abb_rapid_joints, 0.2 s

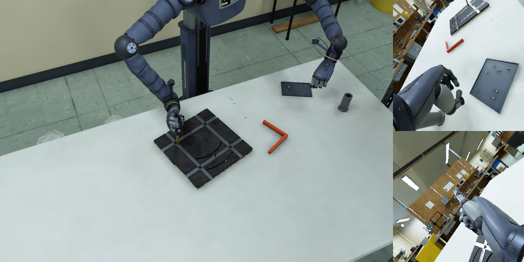R joints 35 78 -101 102 119 92 54, 441 -495 198, 97 20 13, 18 -97 19, 0, tips 66 95 80, 22 34 64, 5 30 59, -11 26 53, -28 40 72. L joints 51 42 -64 77 -86 58 122, 556 189 73, 0 0 -100, -22 98 0, 1, tips 17 -35 107, 18 -59 108, 6 -44 74, -10 -40 66, -21 -39 59. Torso joints 739. Base. Camera 1246 -1119 1369, -49 41 -77, 64 77 0
T_ROB_R: MoveAbsJ [35.1,77.7,-100.5,101.7,119.0,91.6,54.2], vmax, fine, tool0;
T_ROB_R: g_MoveTo 0.0;
T_ROB_R: Set_thumb [65.5,95.2,80.0];
T_ROB_R: Set_index [21.5,33.6,64.5];
T_ROB_R: Set_middle [5.5,30.1,58.9];
T_ROB_R: Set_ring [-11.4,26.4,53.4];
T_ROB_R: Set_little [-27.7,40.2,71.7];
T_ROB_L: MoveAbsJ [50.9,42.0,-64.4,76.8,-85.5,58.0,121.6], vmax, fine, tool0;
T_ROB_L: g_MoveTo 1.5;
T_ROB_L: Set_thumb [17.2,-34.9,106.8];
T_ROB_L: Set_index [18.3,-58.9,108.0];
T_ROB_L: Set_middle [6.3,-43.8,74.4];
T_ROB_L: Set_ring [-9.5,-40.5,66.3];
T_ROB_L: Set_little [-21.4,-39.1,59.4];
Set_torso [739.0];
Set_base [0.0,0.0,0.0];

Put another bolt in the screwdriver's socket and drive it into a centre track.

T_ROB_R: MoveAbsJ [34.9,76.9,-100.5,100.8,119.1,91.7,54.5], vmax, fine, tool0;
T_ROB_R: Set_thumb [64.0,96.0,80.1];
T_ROB_R: Set_index [21.5,33.9,62.5];
T_ROB_R: Set_middle [5.3,32.4,58.6];
T_ROB_R: Set_ring [-10.9,27.8,51.3];
T_ROB_R: Set_little [-27.9,40.3,69.9];
T_ROB_L: MoveAbsJ [51.0,41.9,-64.4,76.7,-85.6,58.1,121.7], vmax, fine, tool0;
T_ROB_L: g_MoveTo 1.3;
T_ROB_L: Set_index [18.2,-58.7,107.9];
T_ROB_L: Set_middle [6.2,-44.1,74.1];
T_ROB_L: Set_ring [-9.5,-40.5,66.5];
T_ROB_L: Set_little [-21.3,-39.0,58.8];
